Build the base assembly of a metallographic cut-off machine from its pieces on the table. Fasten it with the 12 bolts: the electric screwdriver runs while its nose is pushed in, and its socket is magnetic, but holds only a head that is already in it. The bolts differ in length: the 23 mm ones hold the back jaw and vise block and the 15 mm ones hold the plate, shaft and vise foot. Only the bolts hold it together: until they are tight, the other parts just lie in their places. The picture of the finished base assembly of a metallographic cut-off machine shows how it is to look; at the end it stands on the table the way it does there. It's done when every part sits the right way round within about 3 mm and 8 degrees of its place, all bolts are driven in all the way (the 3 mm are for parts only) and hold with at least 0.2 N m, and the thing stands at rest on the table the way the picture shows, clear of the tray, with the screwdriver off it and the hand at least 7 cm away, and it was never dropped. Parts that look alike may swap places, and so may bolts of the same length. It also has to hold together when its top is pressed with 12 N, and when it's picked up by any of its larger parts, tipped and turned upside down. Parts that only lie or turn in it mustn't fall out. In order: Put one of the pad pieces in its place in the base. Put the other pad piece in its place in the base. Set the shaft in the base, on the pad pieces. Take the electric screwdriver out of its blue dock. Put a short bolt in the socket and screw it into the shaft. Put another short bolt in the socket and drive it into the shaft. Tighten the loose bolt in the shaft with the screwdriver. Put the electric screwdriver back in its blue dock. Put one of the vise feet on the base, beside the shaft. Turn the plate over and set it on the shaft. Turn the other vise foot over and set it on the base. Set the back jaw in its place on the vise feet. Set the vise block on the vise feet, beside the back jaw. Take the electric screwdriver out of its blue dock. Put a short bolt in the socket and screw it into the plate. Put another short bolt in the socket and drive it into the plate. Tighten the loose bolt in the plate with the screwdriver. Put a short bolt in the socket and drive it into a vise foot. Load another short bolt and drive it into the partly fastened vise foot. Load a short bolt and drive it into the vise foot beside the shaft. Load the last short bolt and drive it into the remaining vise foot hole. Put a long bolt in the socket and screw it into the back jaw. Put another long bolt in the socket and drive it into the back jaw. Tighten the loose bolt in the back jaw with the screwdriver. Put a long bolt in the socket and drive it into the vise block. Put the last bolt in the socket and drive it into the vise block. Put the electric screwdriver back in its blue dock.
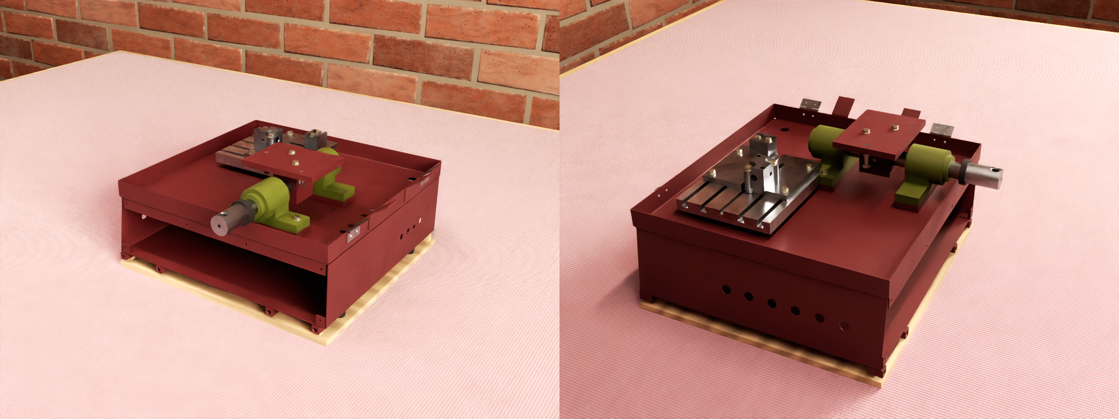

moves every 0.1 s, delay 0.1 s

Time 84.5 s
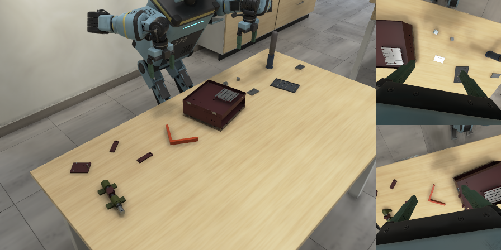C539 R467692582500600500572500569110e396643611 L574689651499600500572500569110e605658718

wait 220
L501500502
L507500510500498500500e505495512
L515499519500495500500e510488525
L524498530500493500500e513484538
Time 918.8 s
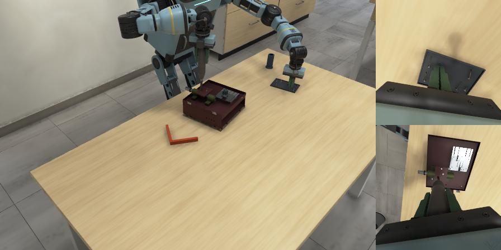C539 R513684594500600500596500473036e437637587 L645757653499600499411500545002e618675720

hold
hold
hold
L500499500
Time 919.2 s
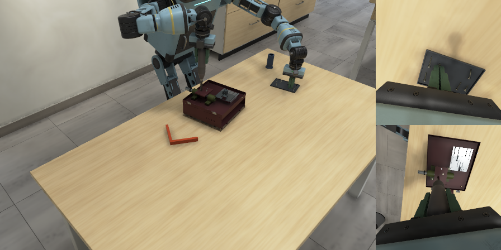C539 R513684594500600500596500473036e437637587 L645756653499600499411500545002e618675720

L499491500
R499502500 L497480500499501501500
L486471497493502506500
L469467492487504513500
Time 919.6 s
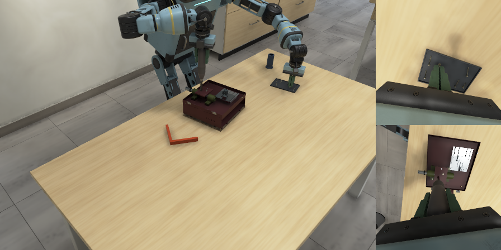C539 R513684594501600500596499473036e437637587 L644752653499600499411500545002e620673722

L456470489482506518500
L448475487478507521500
R500502500 L444479486476507522500
L444480484475507522500
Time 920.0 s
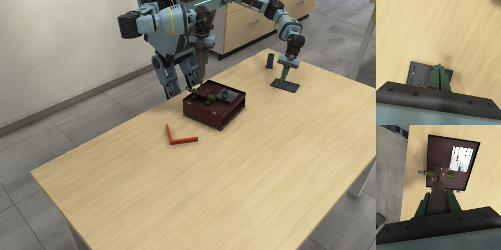C539 R513684594501600500596499473036e436637587 L627740648475594475416492553002e625672736

L445479484474506522500
L446477485473505522500
R499502500 L447477486473505521500
R499503499 L448477486472504520500
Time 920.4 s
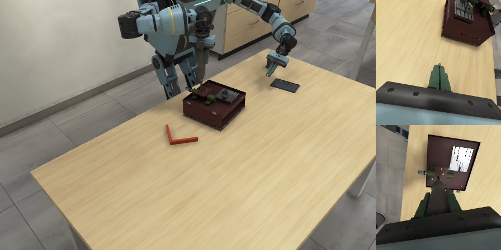C539 R513684594501600500596499473036e437637587 L603730642446566448424489564002e623682746

R500503499 L449476486473503519500
L451476488474502518500
L462481492479501515500
L474487496485500511500
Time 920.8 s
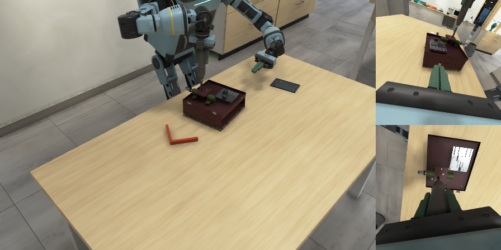C539 R513685594501600500596499473036e437637587 L582719636430525433430496571002e614698750

L487493498491500506500
R500502500 L495498499
hold
R500502500
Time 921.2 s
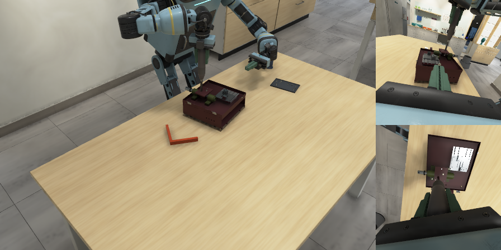C539 R513685594501600500596499473036e437637587 L575715635428508431430500572002e607706750

hold
hold
R500503500
hold
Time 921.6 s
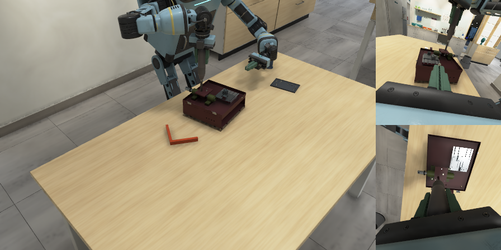C539 R513685594500600500596499473036e437637587 L575716635428508431430499572002e607706750

hold
hold
hold
hold
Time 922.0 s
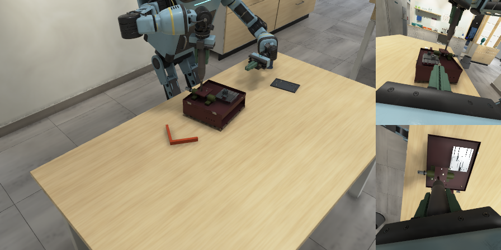C539 R513685594500600500596499473036e437637587 L575716635428508431430499572002e607706750

hold
R500503499
hold
hold
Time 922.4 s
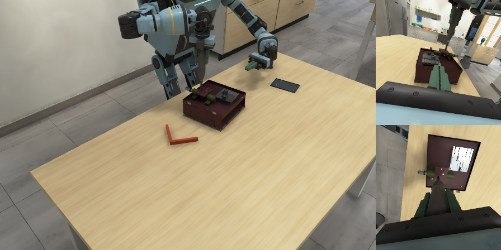C539 R513685594500600500596500473036e437637587 L575716635428508431430499572002e607706750

hold
hold
hold
hold
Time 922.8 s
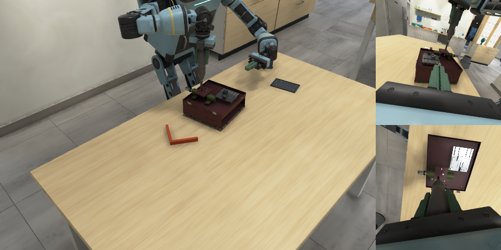C539 R513685594500600500596500473036e437637587 L575716635428508431430499572002e607706750

hold
hold
hold
hold
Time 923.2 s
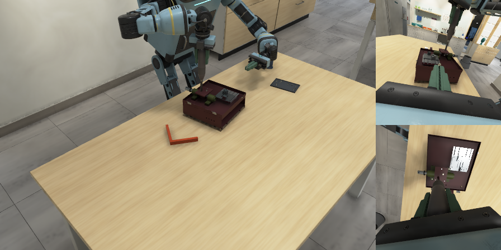C539 R513685594500600500596500473036e437637587 L575716635428508431430499572002e607706750

hold
hold
hold
hold
